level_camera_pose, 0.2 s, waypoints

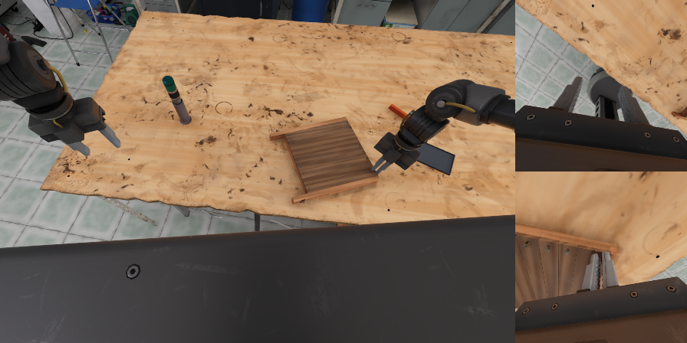R 404 668 335, -16 98 -15, 69 1 -72, 6. L -372 445 284, 0 100 0, 95 0 33, 60. Base. Camera 719, 0 90 44, 100 0 0
R601667334484598485569501428006 L407611321500600500595500533060 B500500500

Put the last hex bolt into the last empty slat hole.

R602667334474593475569500428000
